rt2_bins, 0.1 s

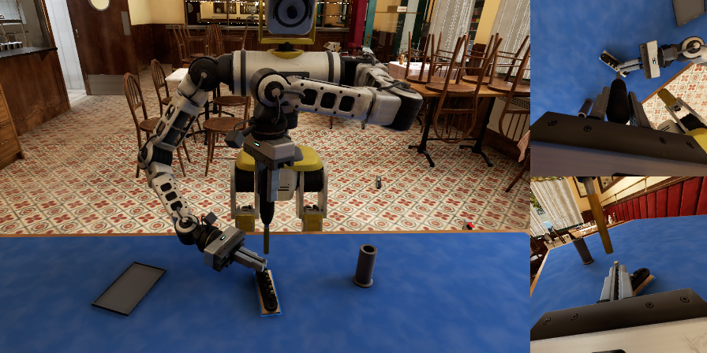R 426 -77 68, 50 86 -12, 86 -50 0, 4. L 429 -66 263, 0 0 -100, -86 -50 0, 31. Base. Camera 1024 -98 588, -90 4 -44, 4 100 2

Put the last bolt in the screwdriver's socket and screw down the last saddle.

0 128 128 128 128 128 128 241 129 127 126 128 128 128 255 128 128 128
